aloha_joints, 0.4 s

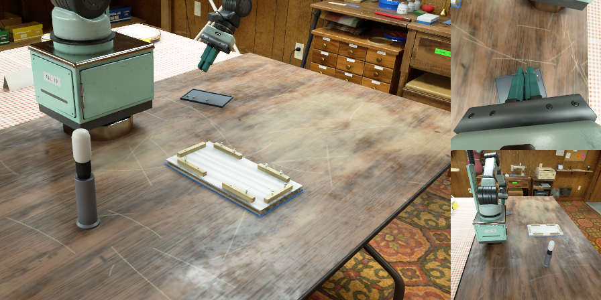R joints -90 59 -11 89 5 73 -31, 64 360 116, -3 -64 -77, -95 -23 23, 6. Camera 1155 -823 655, -57 68 -46, 75 66 5
[-1.566, 1.027, -0.190, 1.557, 0.085, 1.266, -0.542, 0.06]

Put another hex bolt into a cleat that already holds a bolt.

[-1.330, 0.894, -0.199, 1.792, 0.104, 0.998, -0.791, 0.00]
